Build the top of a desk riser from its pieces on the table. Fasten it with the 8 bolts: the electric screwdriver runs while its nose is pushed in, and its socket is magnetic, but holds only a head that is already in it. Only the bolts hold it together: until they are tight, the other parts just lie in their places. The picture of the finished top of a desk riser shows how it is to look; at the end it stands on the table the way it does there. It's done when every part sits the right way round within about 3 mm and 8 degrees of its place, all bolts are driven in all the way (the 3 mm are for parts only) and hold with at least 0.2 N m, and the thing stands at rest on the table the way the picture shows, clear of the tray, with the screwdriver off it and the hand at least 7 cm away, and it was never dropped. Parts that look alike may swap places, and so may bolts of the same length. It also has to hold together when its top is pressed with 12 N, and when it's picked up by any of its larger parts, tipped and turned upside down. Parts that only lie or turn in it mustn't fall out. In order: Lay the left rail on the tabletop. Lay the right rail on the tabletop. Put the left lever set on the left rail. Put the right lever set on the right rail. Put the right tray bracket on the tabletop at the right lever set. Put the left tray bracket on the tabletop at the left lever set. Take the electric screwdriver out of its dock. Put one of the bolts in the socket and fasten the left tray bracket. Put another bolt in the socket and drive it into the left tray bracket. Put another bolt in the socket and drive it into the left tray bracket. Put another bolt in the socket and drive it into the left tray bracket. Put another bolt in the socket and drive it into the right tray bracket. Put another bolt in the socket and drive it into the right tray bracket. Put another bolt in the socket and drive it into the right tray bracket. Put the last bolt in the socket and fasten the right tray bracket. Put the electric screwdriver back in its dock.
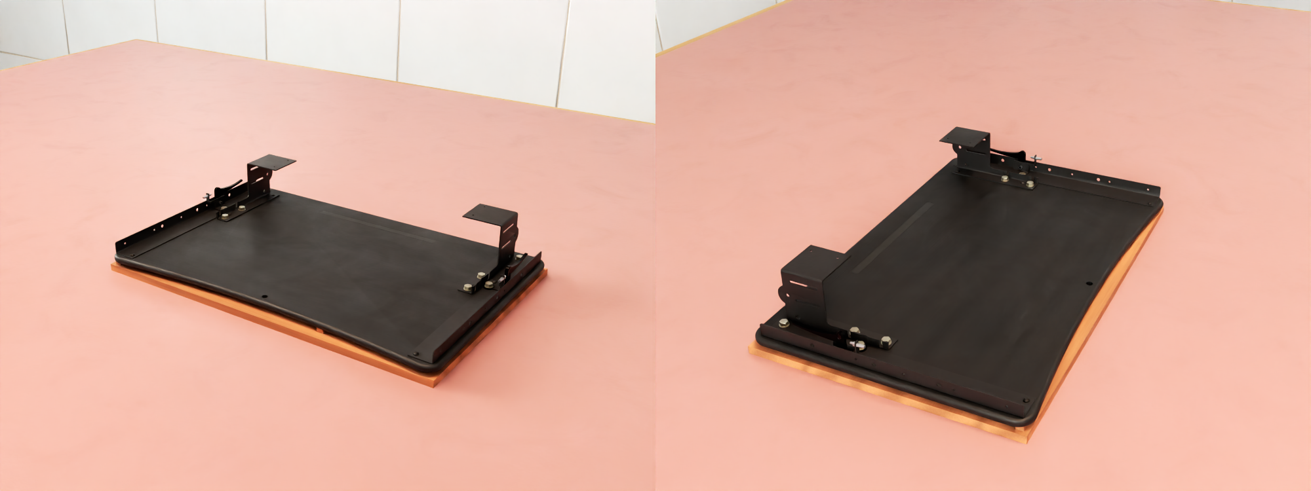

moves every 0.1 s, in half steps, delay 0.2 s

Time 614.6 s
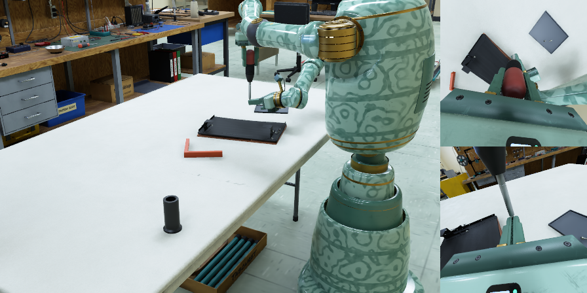C522 R533639714421523557558501581002e610594739 L534600714501600499595500530037e539556642

L502498499501442502500
L502496499501444502500
L502496499502462499500
L502494499502484499500
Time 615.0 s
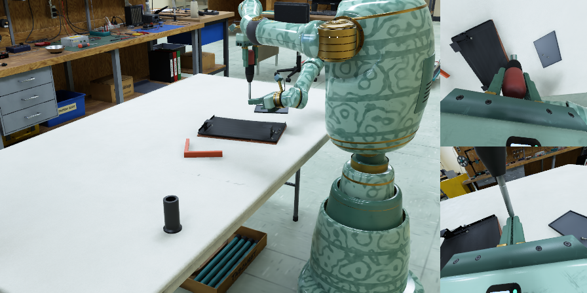C522 R533638714421523557559501581002e610594739 L534600714501600500574500567037e538555642

hold
hold
hold
hold
